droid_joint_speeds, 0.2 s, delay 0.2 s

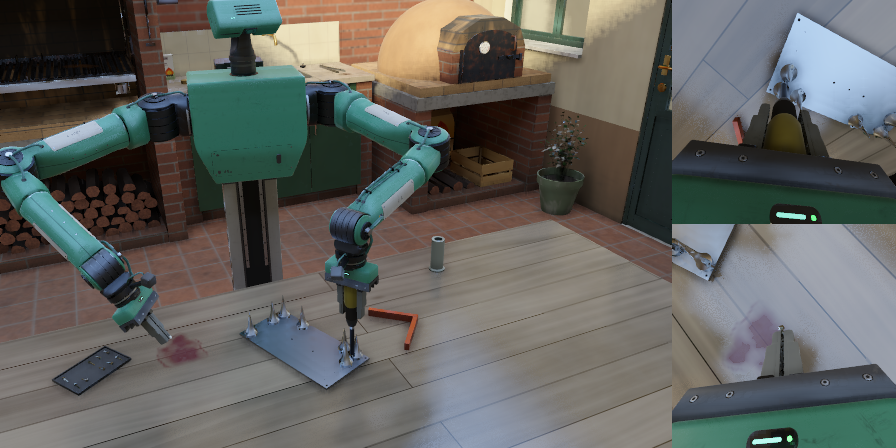R joints 76 60 -103 98 -76 42 137, 578 -282 843, 14 50 -86, 93 -36 -6, 2. L joints 83 27 -96 78 85 -79 7, 679 142 905, 0 0 -100, -69 -72 0, 34. Torso joints 673. Base. Camera 1768 -149 1637, -88 21 -42, 24 97 -2

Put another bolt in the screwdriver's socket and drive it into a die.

[-0.19, -0.17, 0.21, -0.02, 0.25, -0.20, -0.36, 1.00, 0.00, 0.00, 0.00, 0.00, 0.00, 0.00, 0.00, 1.00, 0.000, 0.000, 0.000, 0.00]
